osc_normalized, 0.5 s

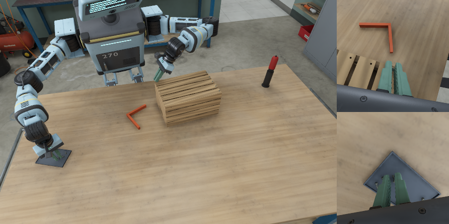R 629 -413 33, -1 0 -100, 46 -89 -1, 10. L 400 162 186, 5 -59 -81, -100 -9 0, 6. Base. Camera 1342 -26 931, -66 17 -73, 30 95 -4

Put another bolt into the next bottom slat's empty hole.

[0.002, 0.003, -0.100, 0.001, 0.000, -0.015, 0.82, 0.000, 0.000, -0.021, 0.000, 0.000, 0.000, 1.00, 0.000, 0.000, 0.000]
